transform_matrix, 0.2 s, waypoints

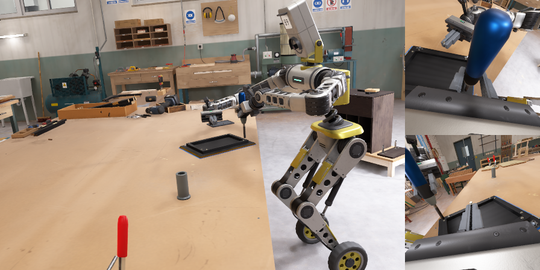R 523 -99 109, 9 99 -12, 100 -9 0, 2. L 400 -7 149, 20 -82 -53, -97 -24 1, 34. Base. Camera 937 1622 521, -19 -95 -26, -97 22 -8
right matrix: 0.008 0.996 0.087 0.523 0.122 -0.087 0.989 -0.099 0.992 0.002 -0.122 0.109; gripper: 0.002
left matrix: 0.131 -0.972 0.197 0.400 -0.516 -0.236 -0.823 -0.007 0.846 0.007 -0.533 0.149; gripper: 0.034
base: 0.000 0.000 0.000

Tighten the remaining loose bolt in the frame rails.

right matrix: 0.008 0.996 0.087 0.523 0.122 -0.087 0.989 -0.099 0.992 0.003 -0.122 0.109; gripper: 0.004
left matrix: 0.131 -0.972 0.197 0.400 -0.514 -0.237 -0.824 -0.008 0.848 0.006 -0.531 0.158; gripper: 0.024
